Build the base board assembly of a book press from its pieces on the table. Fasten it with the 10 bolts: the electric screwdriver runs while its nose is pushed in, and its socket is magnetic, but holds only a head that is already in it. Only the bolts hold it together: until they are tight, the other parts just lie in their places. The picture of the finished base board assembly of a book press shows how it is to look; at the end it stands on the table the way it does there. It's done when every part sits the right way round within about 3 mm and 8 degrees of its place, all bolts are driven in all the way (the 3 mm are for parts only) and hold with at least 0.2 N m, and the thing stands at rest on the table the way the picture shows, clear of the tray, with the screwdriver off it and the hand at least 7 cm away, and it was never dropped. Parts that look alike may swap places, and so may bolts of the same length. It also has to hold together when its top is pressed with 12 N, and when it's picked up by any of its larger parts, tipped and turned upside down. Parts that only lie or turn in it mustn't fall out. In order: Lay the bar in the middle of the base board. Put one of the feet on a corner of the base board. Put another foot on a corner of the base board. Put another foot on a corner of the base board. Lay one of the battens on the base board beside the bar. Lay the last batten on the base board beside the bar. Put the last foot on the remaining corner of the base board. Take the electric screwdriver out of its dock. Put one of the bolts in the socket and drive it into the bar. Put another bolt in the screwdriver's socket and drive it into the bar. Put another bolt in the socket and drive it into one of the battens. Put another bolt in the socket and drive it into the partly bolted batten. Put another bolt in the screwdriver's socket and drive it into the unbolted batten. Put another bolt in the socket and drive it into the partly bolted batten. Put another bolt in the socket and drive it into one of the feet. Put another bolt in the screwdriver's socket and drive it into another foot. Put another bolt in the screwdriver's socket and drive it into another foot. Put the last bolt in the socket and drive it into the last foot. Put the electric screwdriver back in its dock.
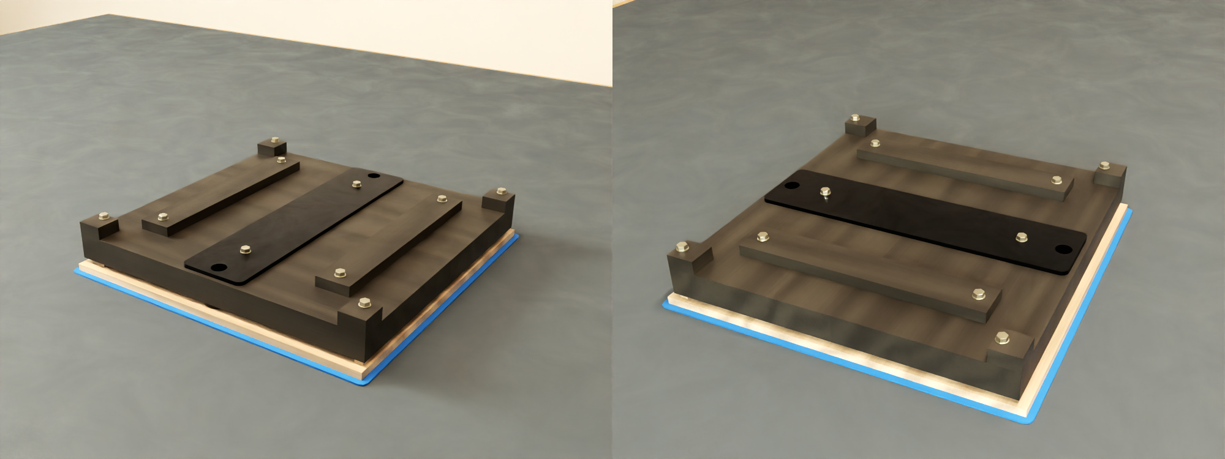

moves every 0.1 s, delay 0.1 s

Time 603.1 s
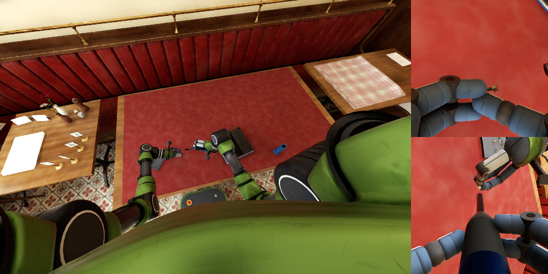C564 R490702326425564515439423520019t500482627i512519630m488516629e561656245 L458730330550576541584469455000t500503628i512497630m488497630e443655243

hold
hold
hold
hold
hold
hold
hold
hold
Rt500516491
hold
hold
hold
Ri500486493
hold
hold
hold
hold
Rt500515491
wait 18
R500500499499501500500
R497502500494506501500 L500499502
R494505501487511503500 L500498504
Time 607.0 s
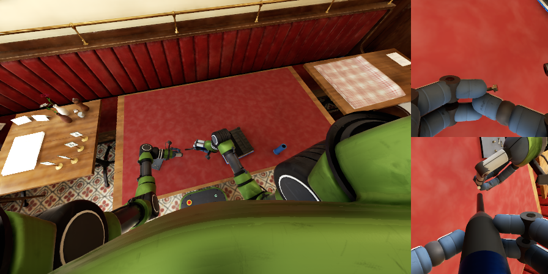C564 R490702326424563515440423521019t500482628i512519630m488516629e561656245 L458730330550576541584469455000t500503628i512497630m488497630e443655243

R491507502481516504500i500486494
R490509502478518505500
R490509502478518504500
R491508501480517504500
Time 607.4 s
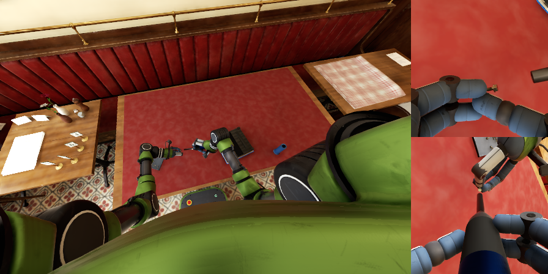C564 R488704327424563515446426541019t500482628i512519630m488516629e559656248 L458730331550576541584469455000t500503628i512497630m488497630e443655244

R494505500485512503500 L501499499
hold
hold
Rm500489493
